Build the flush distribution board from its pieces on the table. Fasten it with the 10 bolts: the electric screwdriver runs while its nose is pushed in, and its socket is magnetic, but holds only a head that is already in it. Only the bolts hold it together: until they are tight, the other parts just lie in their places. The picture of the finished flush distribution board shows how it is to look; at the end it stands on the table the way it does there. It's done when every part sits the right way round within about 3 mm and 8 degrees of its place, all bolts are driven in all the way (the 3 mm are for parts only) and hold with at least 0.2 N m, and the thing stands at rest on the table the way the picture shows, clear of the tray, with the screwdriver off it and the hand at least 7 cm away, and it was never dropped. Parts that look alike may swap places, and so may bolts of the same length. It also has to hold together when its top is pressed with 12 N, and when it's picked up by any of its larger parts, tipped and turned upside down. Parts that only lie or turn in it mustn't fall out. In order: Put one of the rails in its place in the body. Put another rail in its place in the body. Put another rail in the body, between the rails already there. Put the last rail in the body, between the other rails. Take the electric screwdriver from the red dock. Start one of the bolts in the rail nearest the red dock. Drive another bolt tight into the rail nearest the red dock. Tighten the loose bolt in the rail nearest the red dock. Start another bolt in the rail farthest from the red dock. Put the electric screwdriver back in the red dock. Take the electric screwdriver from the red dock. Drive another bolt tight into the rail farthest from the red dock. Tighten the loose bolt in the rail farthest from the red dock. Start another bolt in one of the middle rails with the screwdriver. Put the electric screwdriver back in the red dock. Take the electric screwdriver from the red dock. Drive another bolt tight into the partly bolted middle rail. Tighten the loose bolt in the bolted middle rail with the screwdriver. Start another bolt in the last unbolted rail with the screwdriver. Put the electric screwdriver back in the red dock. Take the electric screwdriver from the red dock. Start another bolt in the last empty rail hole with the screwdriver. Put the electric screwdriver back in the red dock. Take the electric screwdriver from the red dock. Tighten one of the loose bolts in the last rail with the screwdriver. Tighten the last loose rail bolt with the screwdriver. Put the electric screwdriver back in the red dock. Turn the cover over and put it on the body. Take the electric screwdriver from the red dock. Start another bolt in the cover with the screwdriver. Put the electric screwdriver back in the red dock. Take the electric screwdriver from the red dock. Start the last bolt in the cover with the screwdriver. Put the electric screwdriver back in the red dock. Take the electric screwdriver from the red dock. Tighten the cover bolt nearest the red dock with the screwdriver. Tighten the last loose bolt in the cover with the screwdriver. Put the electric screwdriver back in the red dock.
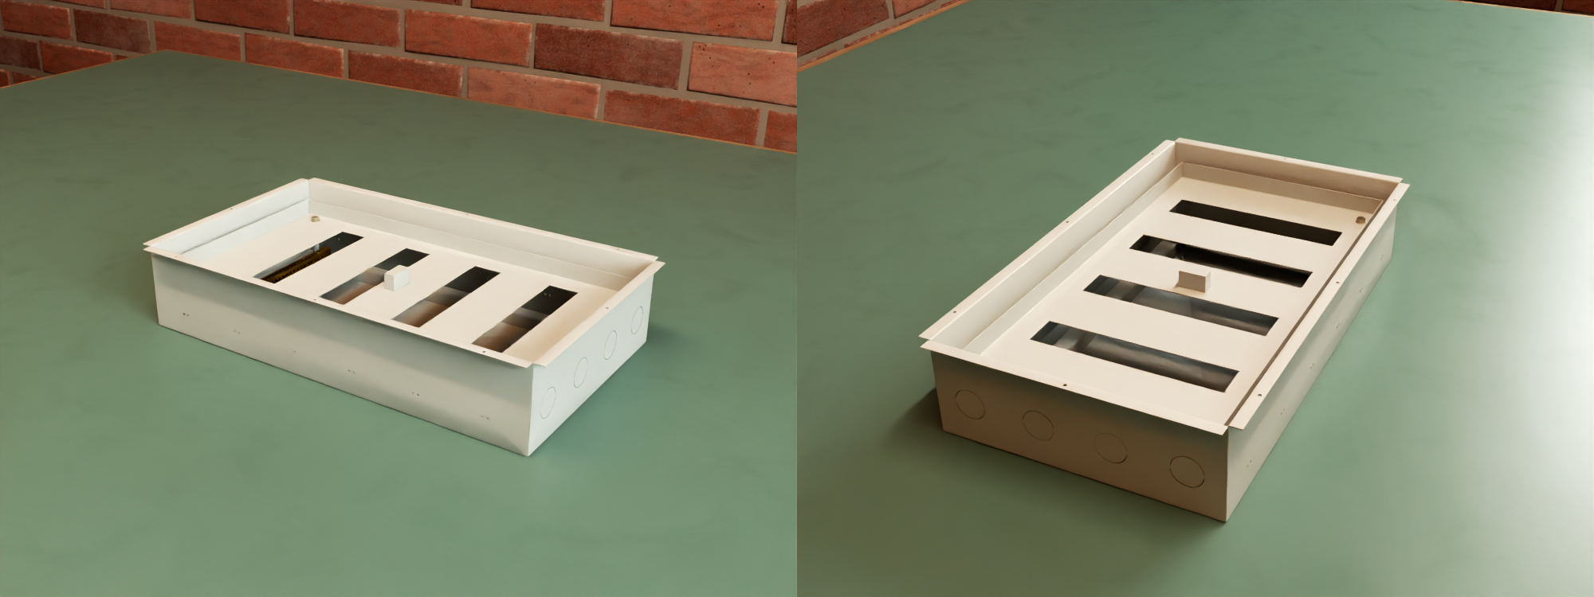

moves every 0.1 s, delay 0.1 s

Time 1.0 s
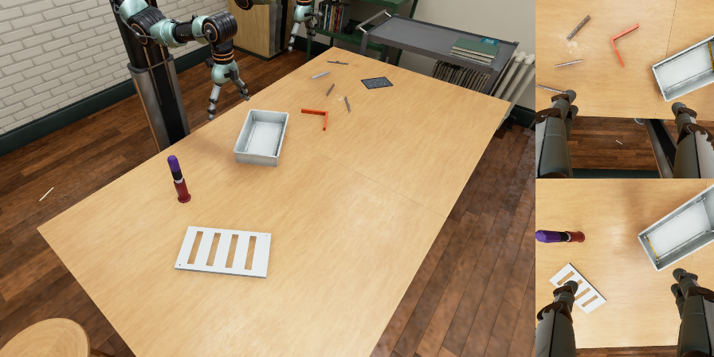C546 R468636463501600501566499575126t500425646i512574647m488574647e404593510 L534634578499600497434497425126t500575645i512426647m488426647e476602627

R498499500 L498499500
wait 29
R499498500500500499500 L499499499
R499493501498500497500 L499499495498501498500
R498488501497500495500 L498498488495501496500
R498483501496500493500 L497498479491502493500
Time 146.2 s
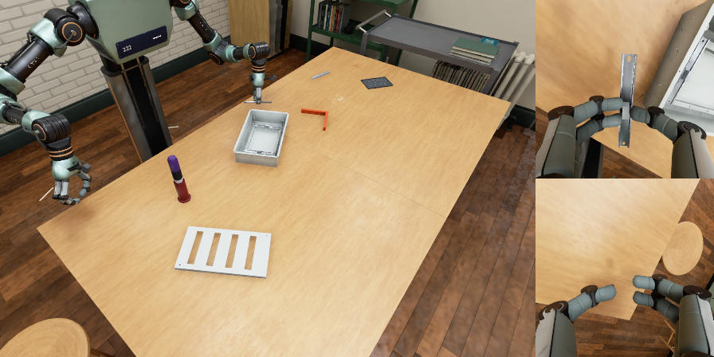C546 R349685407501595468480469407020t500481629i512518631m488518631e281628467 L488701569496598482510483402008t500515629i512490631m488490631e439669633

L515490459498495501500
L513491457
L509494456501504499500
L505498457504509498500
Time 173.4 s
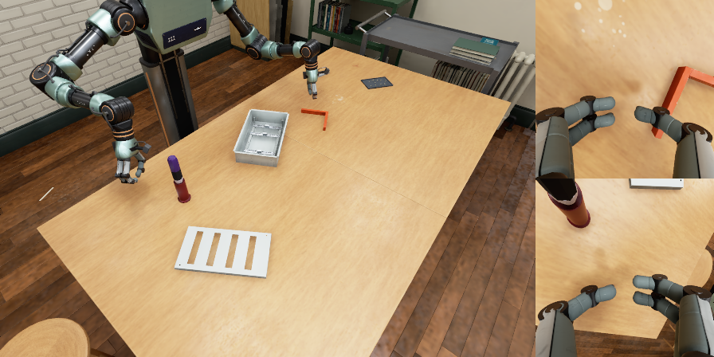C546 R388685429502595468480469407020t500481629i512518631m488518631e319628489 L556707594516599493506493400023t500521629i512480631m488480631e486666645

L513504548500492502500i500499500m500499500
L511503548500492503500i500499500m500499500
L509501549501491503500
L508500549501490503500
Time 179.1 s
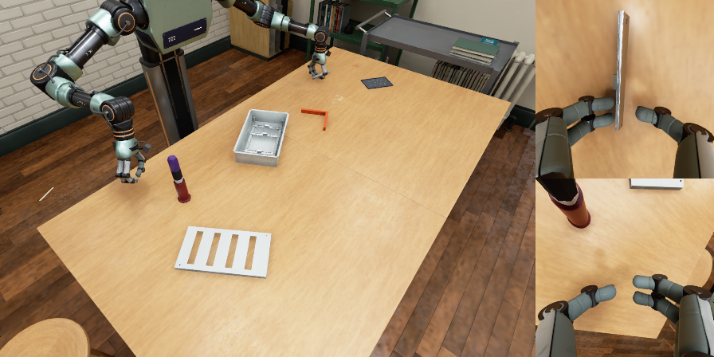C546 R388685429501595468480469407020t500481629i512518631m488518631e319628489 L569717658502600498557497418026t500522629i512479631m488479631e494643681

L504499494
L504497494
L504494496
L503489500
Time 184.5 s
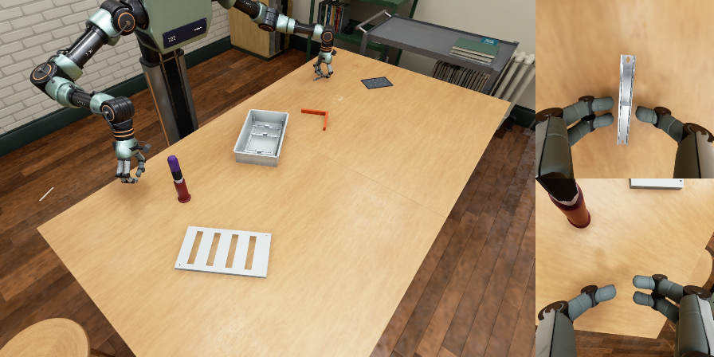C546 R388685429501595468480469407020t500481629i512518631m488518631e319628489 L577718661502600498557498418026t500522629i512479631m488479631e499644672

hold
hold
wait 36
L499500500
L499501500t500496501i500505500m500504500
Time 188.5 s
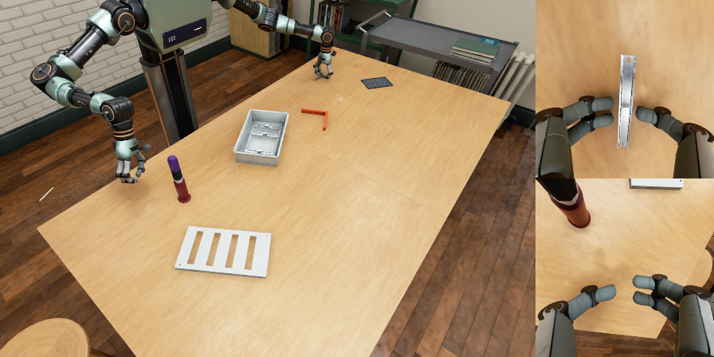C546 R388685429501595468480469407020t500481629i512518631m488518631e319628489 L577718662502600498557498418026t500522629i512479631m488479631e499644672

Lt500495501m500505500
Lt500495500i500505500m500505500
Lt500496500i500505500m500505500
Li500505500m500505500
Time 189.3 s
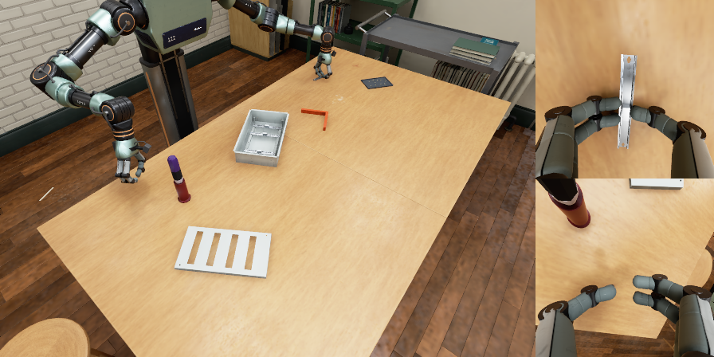C546 R388685429502595468480469407020t500481629i512518631m488518631e319628489 L577719662502600498557498418011t500515630i512488631m488487631e499644672

hold
Lt500497498i500503499m500503499
Lt500498499
hold
hold
hold
hold
hold
hold
hold
hold
hold
hold
Lt500499500
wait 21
R502496499499500499500 L500499500
R506493497499500497500 L500498500
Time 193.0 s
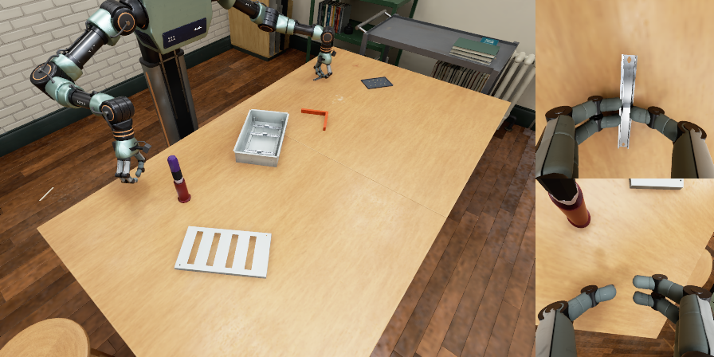C546 R388685429501595468480469407020t500481629i512518631m488518631e319628489 L577719662502600498557498418009t500514629i512489630m488488630e499644672

R513486494497500494500 L500493500i500503499
R519480491495499492500 L499486501t500497499i500504498m500503498
R525473488493498490500 L499481501m500504498
R530470487492498488500 L498479501t500496499i500504498
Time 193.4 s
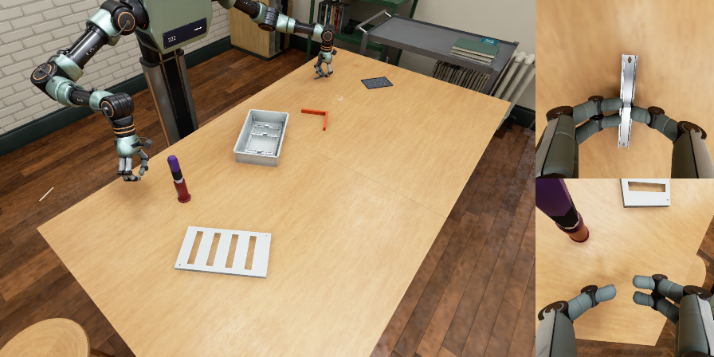C546 R394679426509593464478466408020t500481629i512518631m488518631e320628488 L577716661502600498557498418008t500514629i512489630m488489630e499643673

R532469488490498487500 L499481501
R533469489488498487500 L499487501m500504498
R535468490487497487500 L499492501
R535469492486498487500
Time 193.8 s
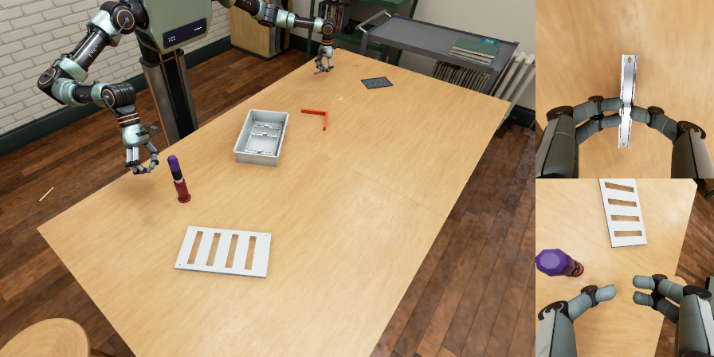C546 R409665420527583451474457413020t500481629i512518631m488518631e325632487 L577708662502600498557498418008t500514630i512489630m488489630e499640677

R537471494486499487500
R538473495487499487500
R540473495488500486500 L499499500
R540473497490501485500
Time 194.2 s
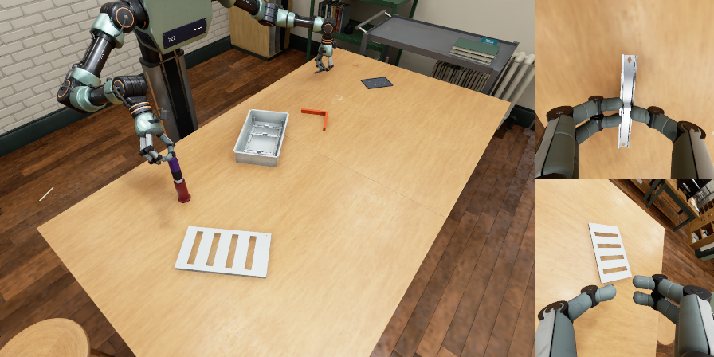C546 R426652416543565437467447422020t500481629i512518631m488518631e336643488 L577708662502600498557498418008t500514630i512489630m488489630e499640677

R539473499492501485500
R539474500494501485500
R536477501495500486500
R532480502497500488500
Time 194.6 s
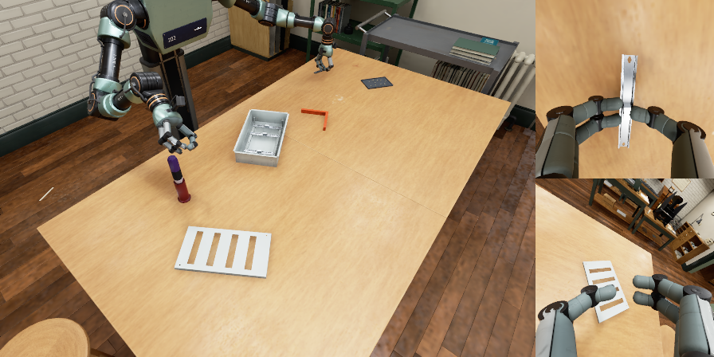C546 R445640415554546430453447429020t500481629i512518631m488518631e355654491 L577708662502600498557498418008t500514630i512489630m488489630e499640677

R524485502499500491500
R516489502499500494500
R507494501499500497500
hold
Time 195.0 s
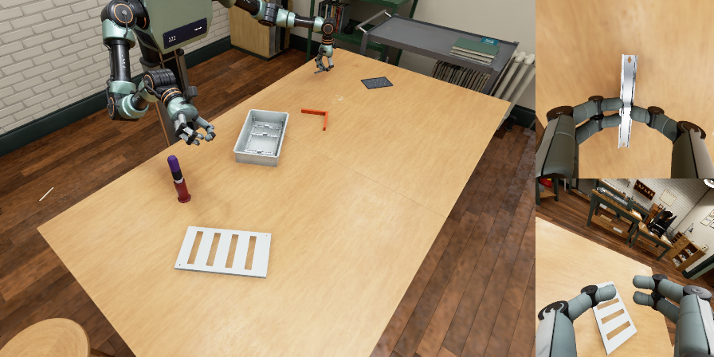C546 R457633415560536428446452431020t500481629i512518631m488518631e368657494 L577708662502600498557498418008t500514630i512489630m488489630e499640678

R498499500
hold
hold
hold
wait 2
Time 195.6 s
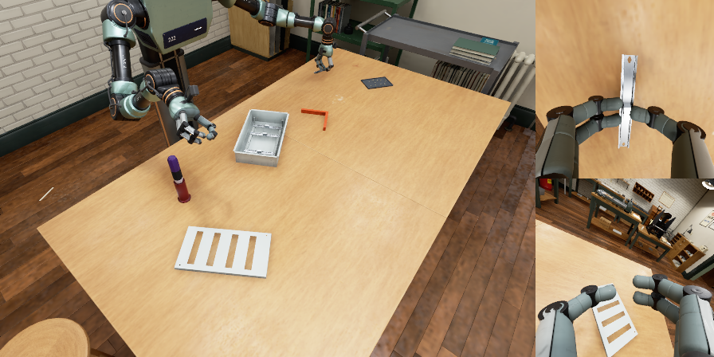C546 R457633415560535428446452431020t500481629i512518631m488518631e368657494 L577708662502600498557498418008t500514630i512489630m488489630e499640678

hold
B500496500
B500488500
B500479500
B500470500
B500461500
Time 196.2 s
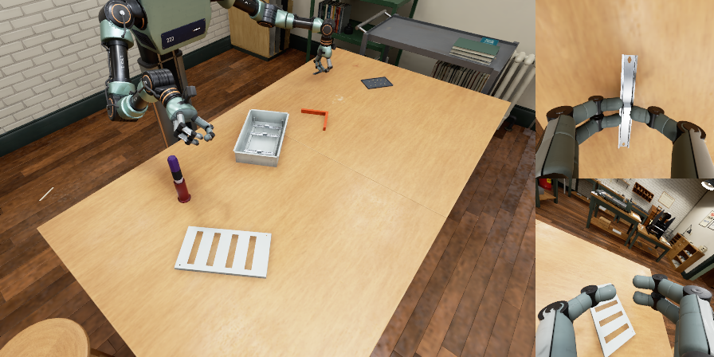C546 R455632412560535428446451431020t500481629i512518631m488518631e365657490 L575709659502600498557497418008t500514630i512489630m488489630e496640674

R497500498 L498497499500501499500 B500453500
B500447500
B500442500
L498498500 B500437500
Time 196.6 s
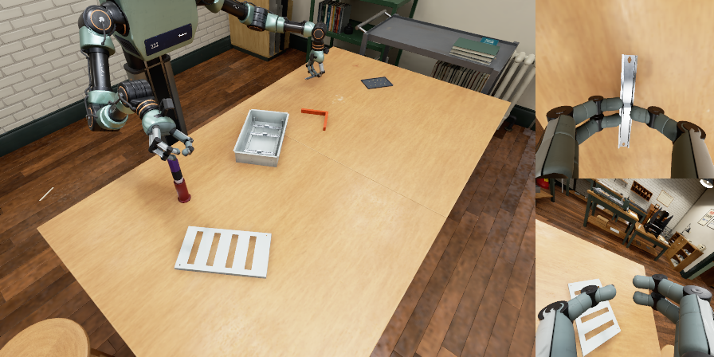C546 R441633397560535428446452431020t500481629i512518631m488518631e352657475 L561708643502600498556497417008t500514630i512489630m488489630e483639659

B501436501
B501434501
B500432500
Lt500495498 B500433500
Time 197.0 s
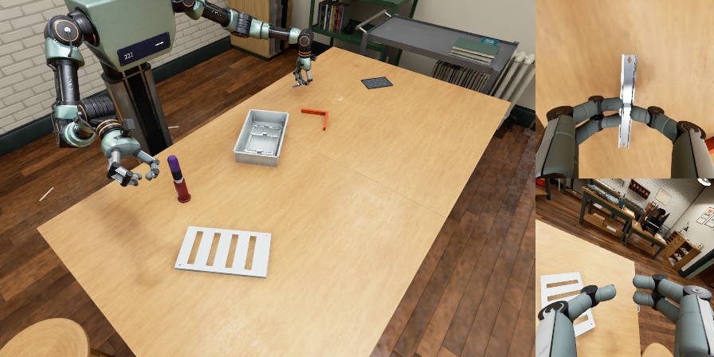C546 R423633375560535428446452431020t500481629i512518631m488518631e334657453 L542708622502600498556497417008t500514630i512489630m488489630e464639638

B500435500
B500437500
B500441500
B500446500
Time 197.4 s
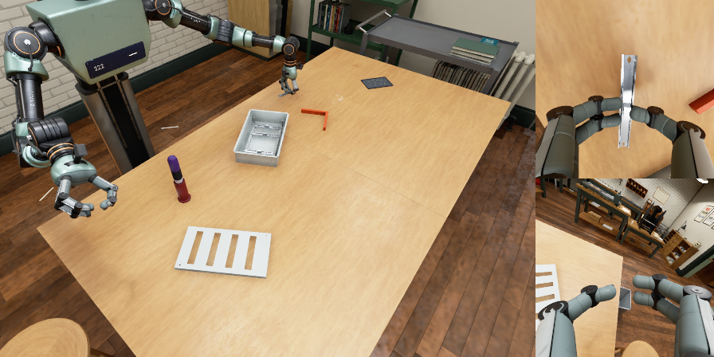C546 R404633353560535428446452431020t500481629i512518631m488518631e315657431 L523708599502600498556497417008t500514630i512489630m488489630e445639616

B500454500
B500459500
B500467500
B500477500
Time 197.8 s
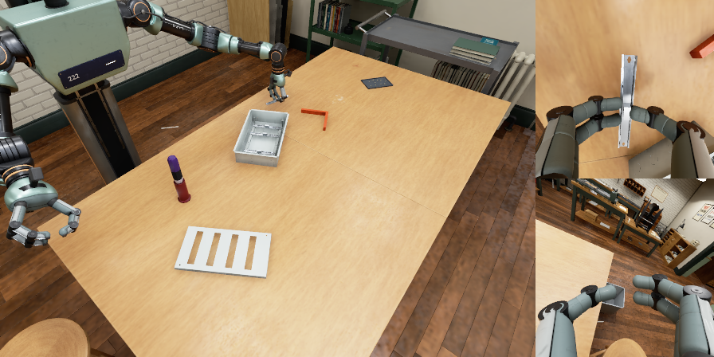C546 R390633336560535428446452431020t500481629i512518631m488518631e301657415 L509708583502600498556497417008t500514630i512489631m488489630e431639599

B500485500
hold
hold
hold
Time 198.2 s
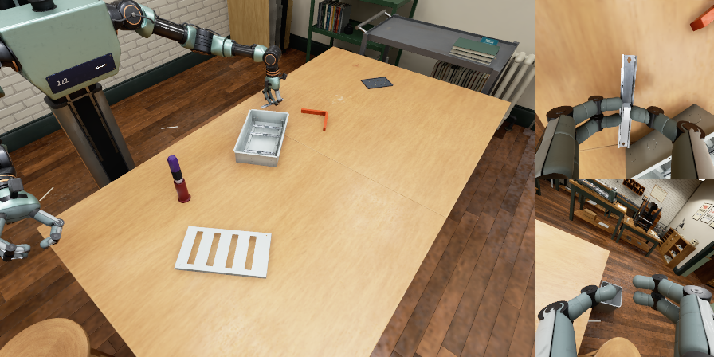C546 R385633330560535429446452431020t500481629i512518631m488518631e296657410 L504707577503600498556497417008t500514630i512489631m488489630e426639594

hold
hold
hold
hold
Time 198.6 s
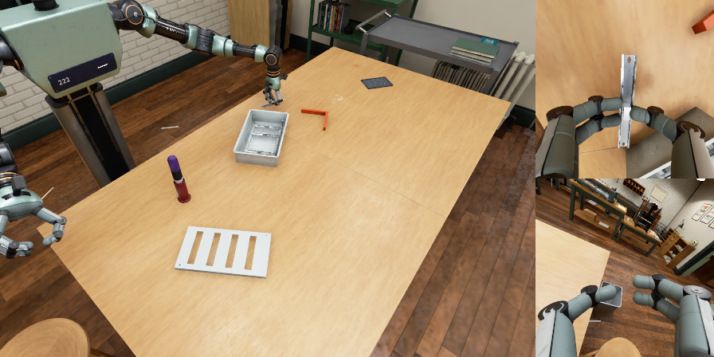C546 R386633331560535428446452431020t500481629i512518631m488518631e296657410 L505708578502600498556497417008t500514630i512489631m488489630e427639594

hold
hold
hold
hold
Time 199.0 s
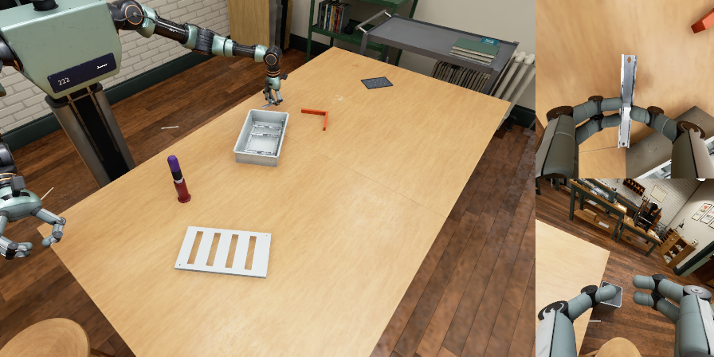C546 R386633331560535428446452431020t500481629i512518631m488518631e296657410 L505708578502600498556497417008t500514630i512489631m488489630e427639594

hold
hold
hold
hold
hold
hold
hold
hold
hold
hold
hold
hold
Lm500504498
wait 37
L499498500500501500500
L499497499500504500500
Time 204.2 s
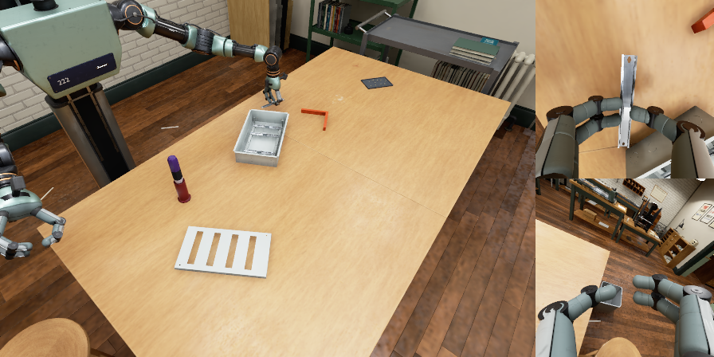C546 R385633331560535428446452431020t500481629i512518631m488518631e296657410 L505708578502600498556497417008t500514630i512489631m488489631e427639594

L500495497501509499500
L502493495501515498500
L503491493501521498500
L503489491502526499500
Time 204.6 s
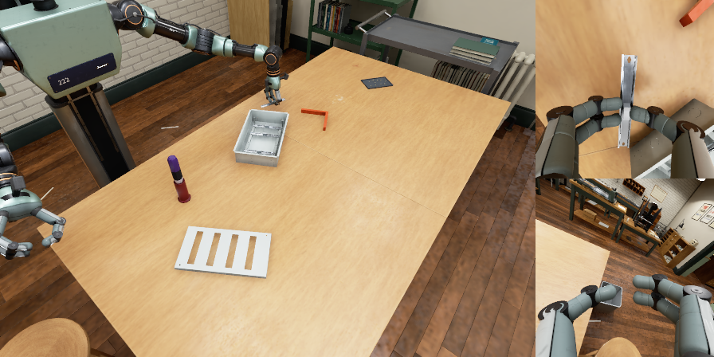C546 R385633331560535428446452431020t500481629i512518631m488518631e296657410 L506706577503600499544497410008t500514630i512489631m488489631e427639594

L503488490502529499500
L502489489502530498500
L502489489502531498500
L502490489502530499500
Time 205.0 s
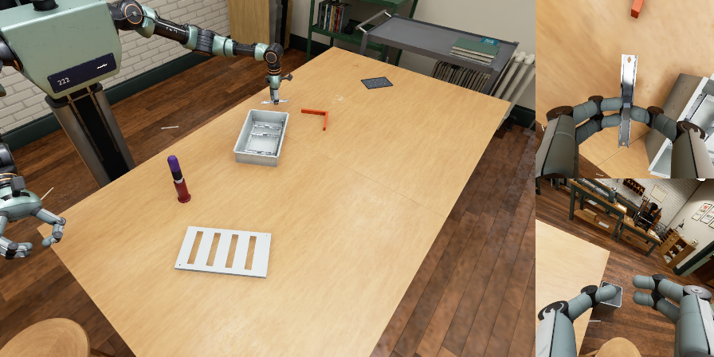C546 R386633331560535428446452431020t500481629i512518631m488518631e296657410 L508702572506600500503500400008t500514630i512489631m488489631e428640592

L502491488502530499500
L501492488503530499500
L501491488503530499500
L500492487503530500500
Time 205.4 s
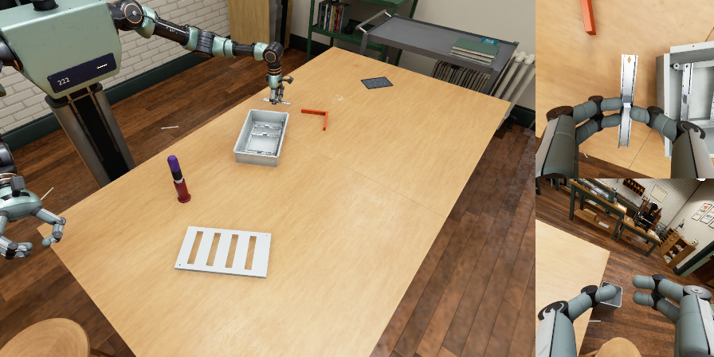C546 R385633331560535428446452431020t500481629i512518631m488518631e296657410 L509699567507600501458504409008t500514630i512489631m488489631e428640590

L499494486503530500500
L499494485502530500500
L498494485502530500500t500496497
L498495485503530500500
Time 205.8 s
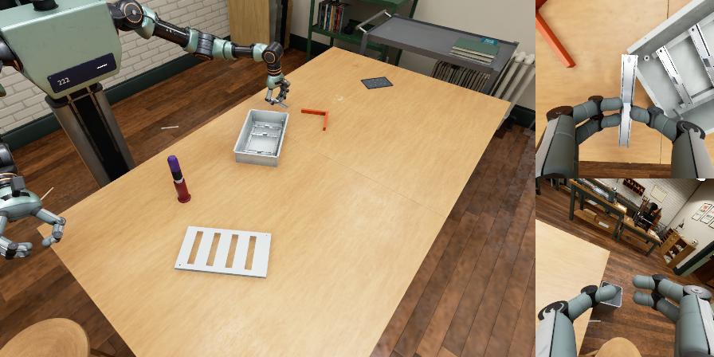C546 R385633331560535428446452431020t500481629i512518631m488518631e296657410 L509696561508600501422507438008t500514630i512489631m488489631e429642587

L498496484503530500500
L498496482503531500500
L497497482503530501500
L496498482503530501500
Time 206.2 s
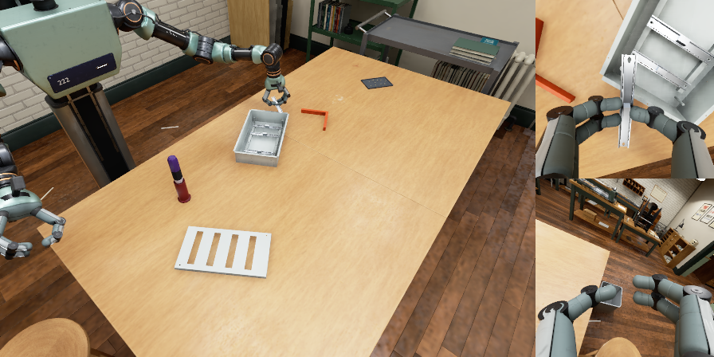C546 R385633331560535428446452431020t500481629i512518631m488518631e296657410 L509695554509600502402509480008t500514629i512489631m488489631e429644583

L495499482503530501500
L494499481502530501500
L494499480502530501500
L493500479502531502500
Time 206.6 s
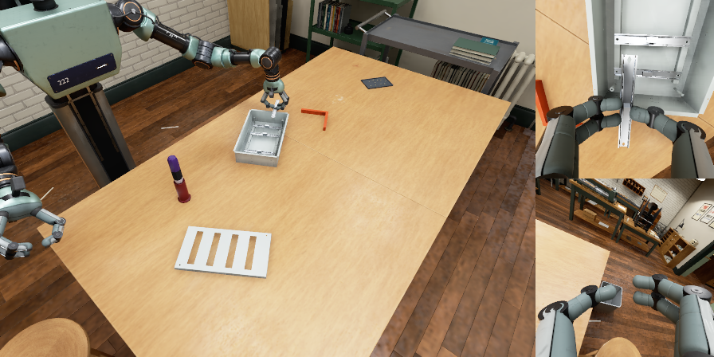C546 R385633331560535428446452431020t500481629i512518631m488518631e296657410 L507695546508600502404508526008t500514629i512489631m488489631e430647578

L492501479502530502500
L491502478502530502500
L490503478502530502500i500505497
L490503478502530502500
